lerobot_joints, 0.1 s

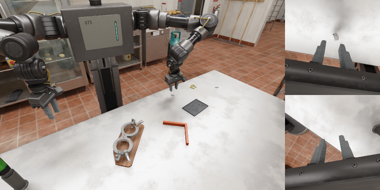R joints 110 46 -116 126 -73 4 -75, 431 -301 203, 0 1 -100, 89 -46 0, 32. L joints 89 55 -126 133 -73 -21 -14, 295 395 63, -12 16 -98, 0 -99 -16, 31. Torso joints 746. Base. Camera 1018 -119 642, -75 29 -59, 38 93 -2
{"right_j1.pos": 109.6, "right_j2.pos": 45.7, "right_j3.pos": -115.6, "right_j4.pos": 125.9, "right_j5.pos": -72.6, "right_j6.pos": 4.5, "right_j7.pos": -74.8, "right_grip.pos": 29, "left_j1.pos": 89.3, "left_j2.pos": 55.2, "left_j3.pos": -126.3, "left_j4.pos": 132.8, "left_j5.pos": -72.8, "left_j6.pos": -20.5, "left_j7.pos": -13.6, "left_grip.pos": 28, "t1.pos": 746.3, "forward.pos": 0.0, "left.pos": 0.0, "turn_left.pos": 0.0}

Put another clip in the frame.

{"right_j1.pos": 109.8, "right_j2.pos": 45.8, "right_j3.pos": -115.5, "right_j4.pos": 126.0, "right_j5.pos": -72.7, "right_j6.pos": 4.7, "right_j7.pos": -74.8, "right_grip.pos": 29, "left_j1.pos": 88.5, "left_j2.pos": 45.7, "left_j3.pos": -129.3, "left_j4.pos": 129.1, "left_j5.pos": -76.6, "left_j6.pos": -16.2, "left_j7.pos": -26.4, "left_grip.pos": 28, "t1.pos": 744.8, "forward.pos": -0.1, "left.pos": 0.0, "turn_left.pos": 0.0}
